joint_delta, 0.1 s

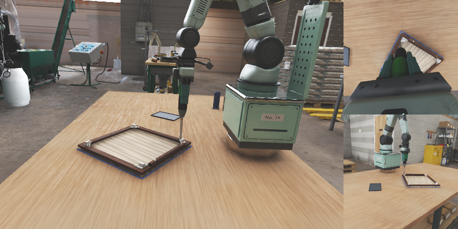R joints -4 19 3 143 -4 18 4, 290 -1 193, 0 0 -100, -9 100 0, 35. Camera 373 879 396, -4 -96 -29, -100 3 5

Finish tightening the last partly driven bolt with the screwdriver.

R498498500501500501501490
